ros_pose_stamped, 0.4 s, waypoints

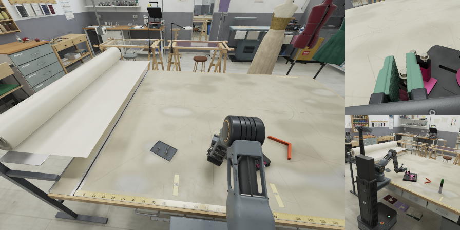R 618 -86 872, 91 -40 -4, -40 -91 4, 13. Base. Camera 25 174 1502, 76 7 -64, 9 -100 0
pose: {position: {x: 0.6176, y: -0.0864, z: 0.8720}, orientation: {x: 0.707, y: -0.135, z: 0.677, w: 0.157}}
gripper: {position: 0.0134}
base: {forward: 0.0000, left: 0.0000, turn_left: 0.000}

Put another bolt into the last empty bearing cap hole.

pose: {position: {x: 0.6176, y: -0.0864, z: 0.8700}, orientation: {x: 0.707, y: -0.135, z: 0.677, w: 0.157}}
gripper: {position: 0.0074}
base: {forward: 0.0001, left: 0.0000, turn_left: 0.001}
